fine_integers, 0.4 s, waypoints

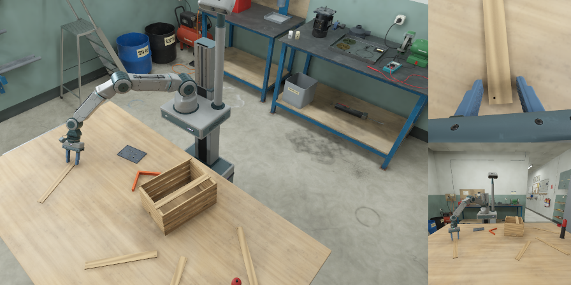R 750 -251 16, 46 19 -87, 38 -93 0, 48. Base. Camera 1237 1144 1351, -58 -45 -68, -63 78 2
74957,-25110,1649,-28871,-5666,-7715,4801,0,0,0

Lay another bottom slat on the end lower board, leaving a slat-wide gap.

75008,-25030,1679,-28831,-5657,-7768,2252,3,0,5
